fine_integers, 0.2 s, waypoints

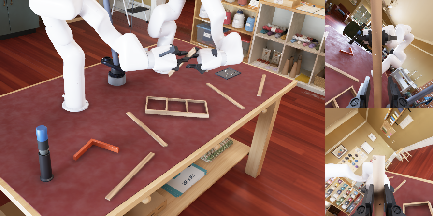R 473 -53 321, 43 90 0, 64 -30 -71, 20. L 448 43 263, -42 -91 0, -64 30 70, 34. Camera 1329 -1255 915, -53 68 -51, 75 65 8
47257,-5322,32091,-16309,-2794,-9509,1980,44797,4337,26304,12909,-9071,2763,3377

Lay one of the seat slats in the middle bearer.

47429,-4908,32053,-16271,-2817,-9508,1564,44803,4350,26306,12912,-9066,2760,3428
